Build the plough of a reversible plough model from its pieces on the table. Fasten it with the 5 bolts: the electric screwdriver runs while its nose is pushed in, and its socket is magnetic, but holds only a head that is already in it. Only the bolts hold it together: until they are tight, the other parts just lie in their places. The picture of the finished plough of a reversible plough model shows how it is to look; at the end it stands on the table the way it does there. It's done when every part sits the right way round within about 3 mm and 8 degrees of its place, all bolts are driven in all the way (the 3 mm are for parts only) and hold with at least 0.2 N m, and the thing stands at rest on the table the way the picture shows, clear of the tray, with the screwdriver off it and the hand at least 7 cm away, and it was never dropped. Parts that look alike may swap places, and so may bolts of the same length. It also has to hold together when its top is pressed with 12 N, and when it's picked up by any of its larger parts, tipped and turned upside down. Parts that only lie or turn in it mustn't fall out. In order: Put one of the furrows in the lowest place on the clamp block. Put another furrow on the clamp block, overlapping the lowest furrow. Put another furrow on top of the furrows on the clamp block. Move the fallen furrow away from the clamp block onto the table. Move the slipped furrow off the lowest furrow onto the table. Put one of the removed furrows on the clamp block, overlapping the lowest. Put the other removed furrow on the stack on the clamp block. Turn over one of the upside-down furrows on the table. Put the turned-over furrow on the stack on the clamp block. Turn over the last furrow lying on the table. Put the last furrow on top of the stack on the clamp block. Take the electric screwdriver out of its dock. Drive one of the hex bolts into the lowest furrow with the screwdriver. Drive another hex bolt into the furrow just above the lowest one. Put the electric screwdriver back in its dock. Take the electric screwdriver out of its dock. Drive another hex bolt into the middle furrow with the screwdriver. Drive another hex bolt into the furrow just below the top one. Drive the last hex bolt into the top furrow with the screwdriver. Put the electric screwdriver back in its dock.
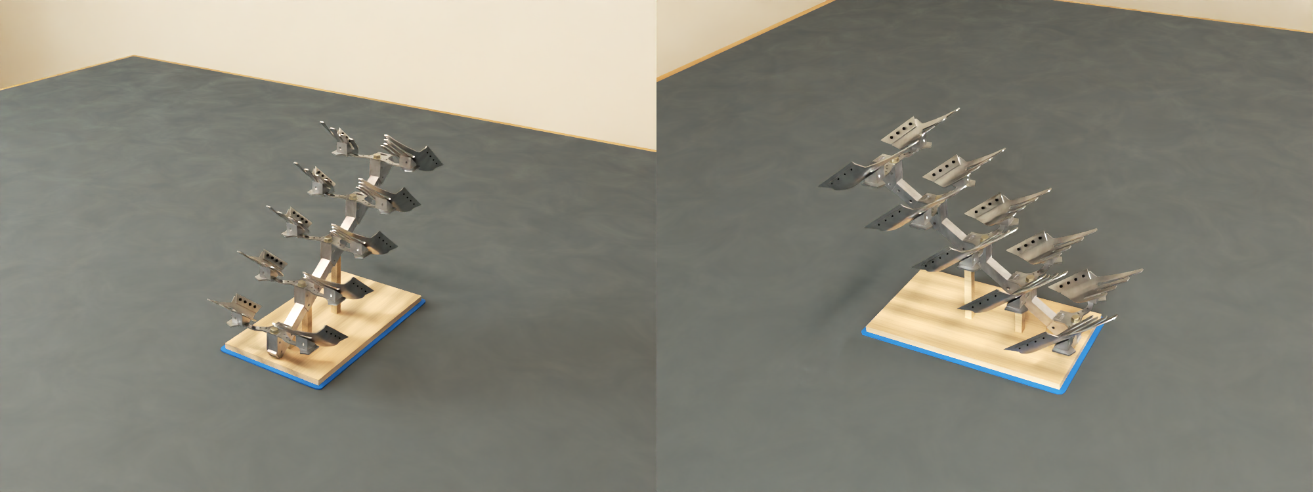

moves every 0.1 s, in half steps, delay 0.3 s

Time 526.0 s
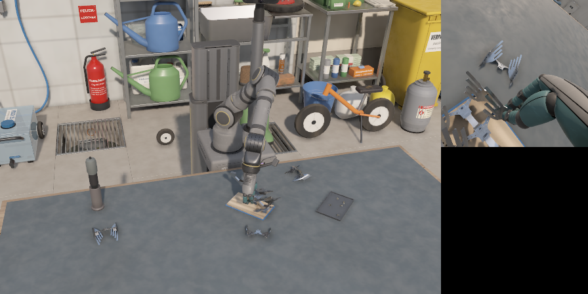C531 R530754581513595530462533413000t513532605i518542606m503543605e544671664

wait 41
Rm500496498
hold
hold
Rm501497498
hold
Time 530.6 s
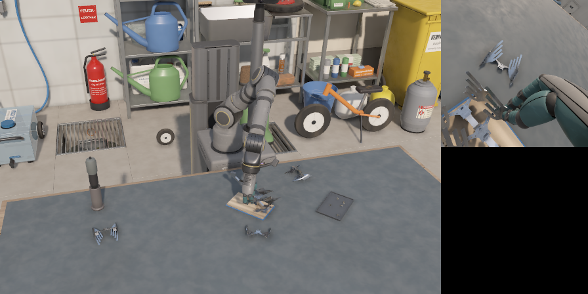C531 R530754581513595530462533413000t513532605i518542606m503543605e544671664

hold
hold
hold
hold
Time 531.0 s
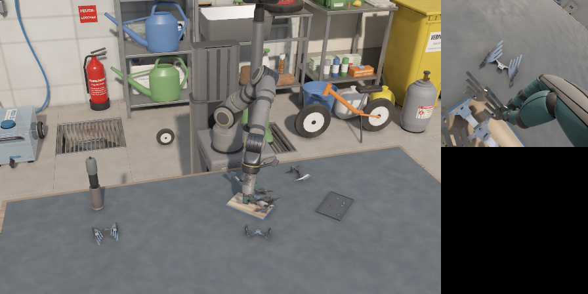C531 R530754581513595530462533413000t513532605i518542606m503543605e544671664

hold
hold
Rm500497499
hold
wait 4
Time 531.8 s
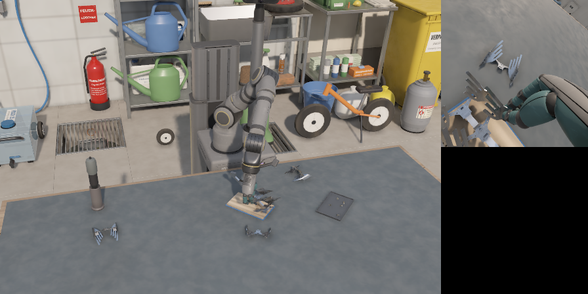C531 R530754581513595530462533413000t513532605i518542606m503543605e544671664

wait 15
R499500498495500497500
R499500498493500496500
R498500501490498494500
R498500501492498494500
R498500501493498496500
R499500498495500495500
R501500498
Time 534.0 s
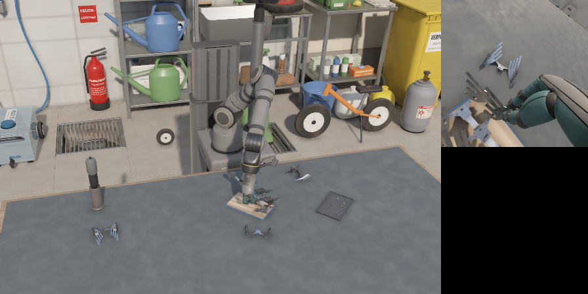C531 R530754581515595527463531412000t513532605i518542606m503543605e543670664

R501500498496500495500t502510496
Re501500502
R500500500496500495500
R500500500496500495500
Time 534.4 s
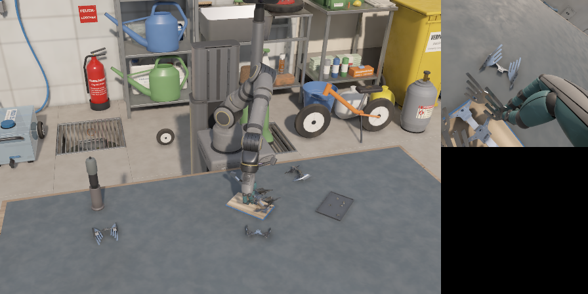C531 R530754581517596524464528411000t513532605i518542606m503543605e542668665

R498500501496500493500
R498500501496500493500
R498500501496500493500
R498500501496500493500
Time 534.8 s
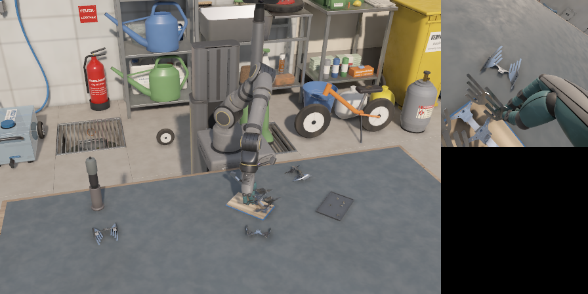C531 R531754581519596522465528411000t513532604i518542605m503543605e541668666

R498500501496500493500
hold
hold
hold
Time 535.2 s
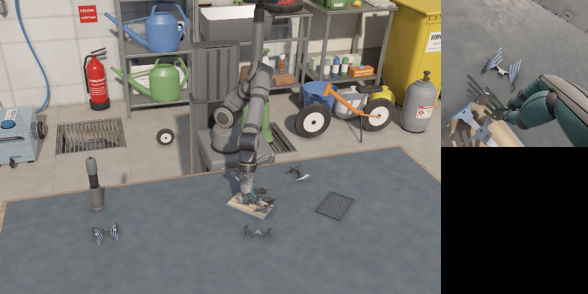C531 R531754581523595520466527410000t513532604i518542605m503543605e539667666

hold
Rt501510497
hold
hold
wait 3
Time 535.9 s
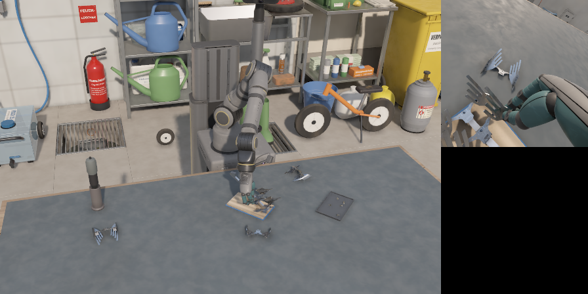C531 R531754581525595519467527410000t513532605i518542606m503543605e538666666

Rt502510497
hold
hold
hold
hold
hold
hold
hold
hold
hold
hold
hold
hold
hold
hold
hold
hold
Rt501510497
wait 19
R499496498501502504500
R499494498502502508500
R499490496507504519500
R499490498510506528500
R499492498510506528500
R500496500506506523500
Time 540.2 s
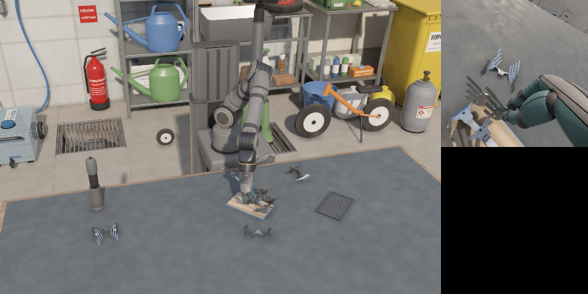C531 R530754581523595519465526410000t513532605i518542606m503543605e539666666

R499500498504504513500
R499504498
R500504500
hold
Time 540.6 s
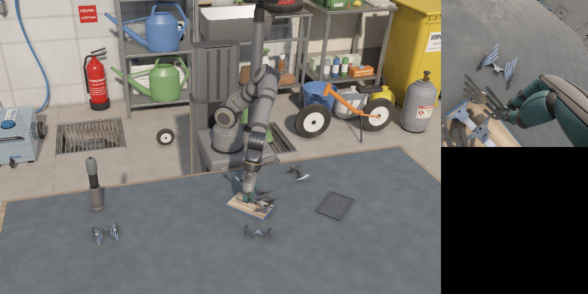C531 R530753581510597523459525412000t513532605i518542606m503543605e546671667

R501502502
R501500502
R501500502
R501500502
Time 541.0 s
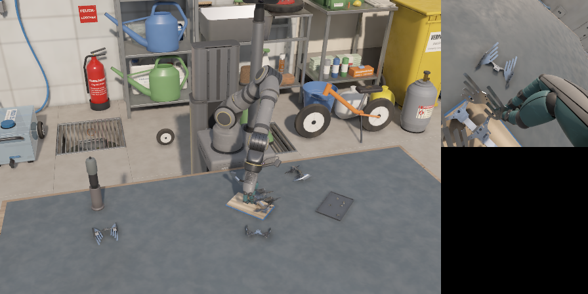C531 R530753581508597524458525413000t513532605i518542606m503543605e548672667

hold
R498500499499500498500
hold
R497502497
hold
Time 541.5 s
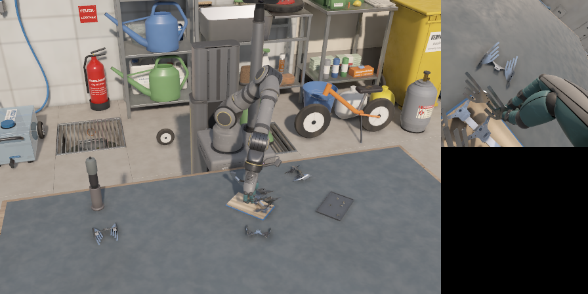C531 R530753581508597524458525413000t513532605i518542606m503543605e548672667

hold
R499500498498500499500
hold
hold
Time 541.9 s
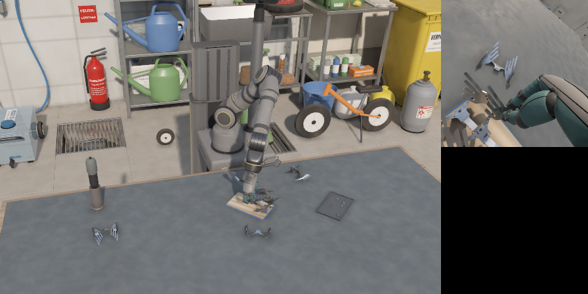C531 R530754581509597523458525413000t513532605i518542606m503543605e547672667

hold
hold
hold
hold
hold
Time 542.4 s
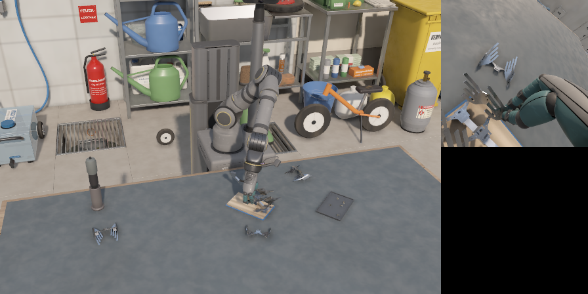C531 R530754581510597522458524412000t513532605i518542606m503543605e547671667

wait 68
R498500501500498500500
R498498501498498499500
R498500501496498499500
R501500502493498498500
R499500502493498498500
R499500502493498496500
R498500501495498495500
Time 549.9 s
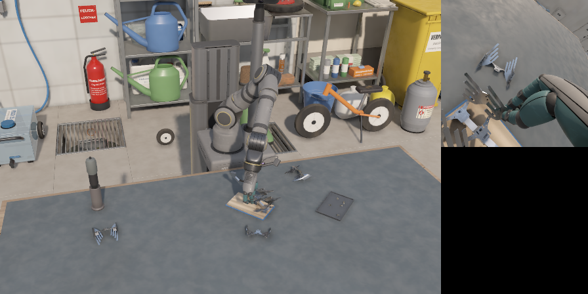C531 R530754581510597521459523412000t513532605i518542606m503543605e547671667

R498500501494500493500
R498500499496500493500
R498500501496500493500
R498502501496500493500
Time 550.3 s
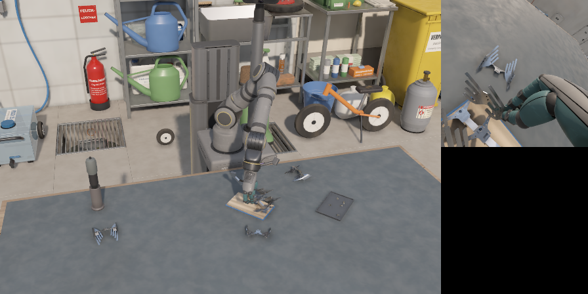C531 R530754581512598518461521410000t513532605i518542606m503543605e545669669

R498502501496500493500
hold
hold
R498500499
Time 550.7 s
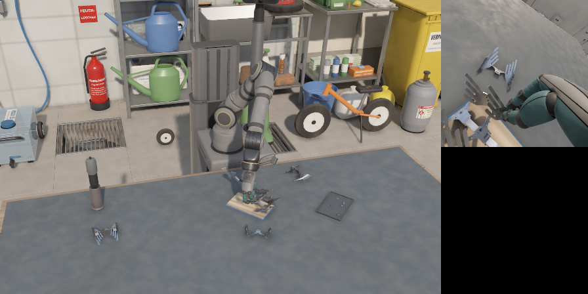C531 R530754581515598515461520410000t513532605i518542606m503543605e543668669

hold
hold
hold
hold
hold
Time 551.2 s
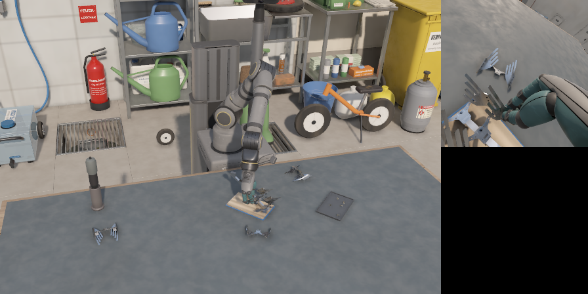C531 R530754581517597514462520410000t513532605i518542606m503543605e542667669

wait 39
Rt501506498i500498499m500498499
Rt500501500i500499500m500499500
Rt500499500i500501500m500501500
Rt500499500i500502501m500502500
Rt500499500i500503501m500503500
Rt500498500i500504501m500503500
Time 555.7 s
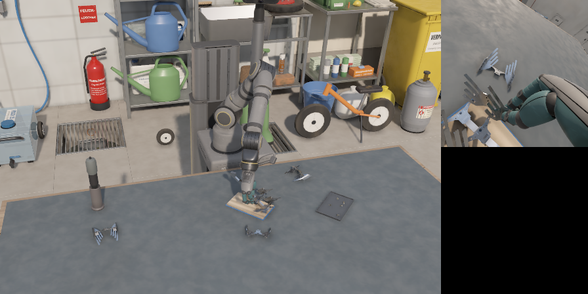C531 R530754581517597514462520410000t513530605i518542605m503543606e542667669

Rt500493499i500512500m500508500
Ri500514501m500509500
Rt500496500i500509499m500507500
Rt499500500i500503499
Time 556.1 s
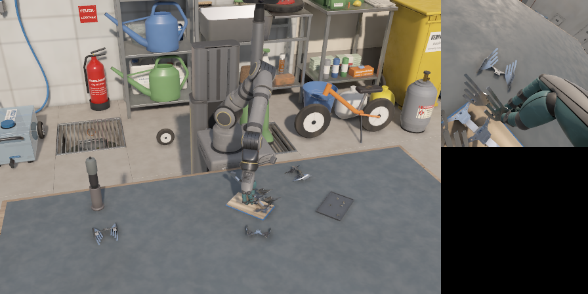C531 R530754581517597514462520410005t513528605i518545606m503546605e542667669

Rt500501500
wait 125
R500498500
R498492499
R497482497
R495468495
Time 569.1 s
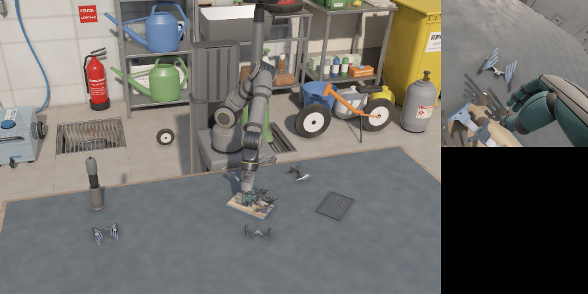C531 R530754581517597514462520410018t513524604i518554605m503554605e542667669

R492456494
R492456494
R492464494
R495478497
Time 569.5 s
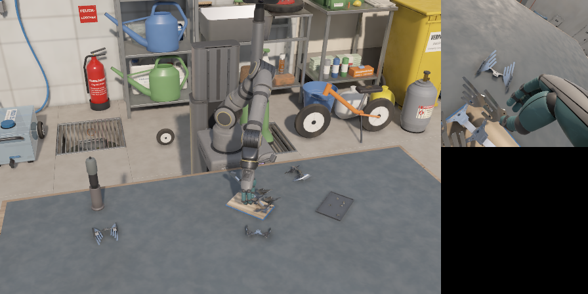C531 R530751581517597514462520410018t513524604i518554605m503554605e541666670

hold
hold
R498498499
hold
